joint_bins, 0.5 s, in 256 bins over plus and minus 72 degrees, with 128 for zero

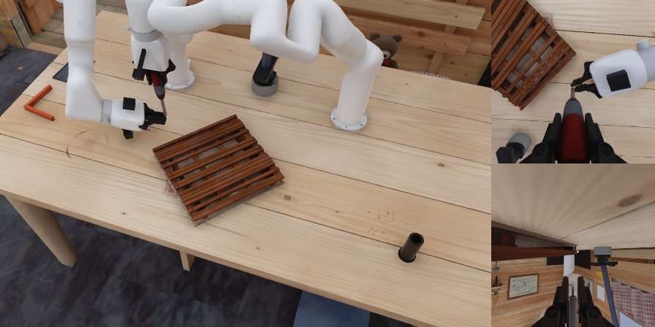R joints -39 25 20 132 34 85 -158, 344 -263 87, -45 82 -35, -88 -48 0, 12. L joints 35 44 53 64 -34 87 85, 333 -242 256, 1 1 -100, 7 -100 0, 32. Camera 1209 348 1122, -59 -21 -78, -32 95 -1

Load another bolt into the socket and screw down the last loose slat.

125 127 124 122 121 133 130 26 122 124 133 130 129 132 127 0
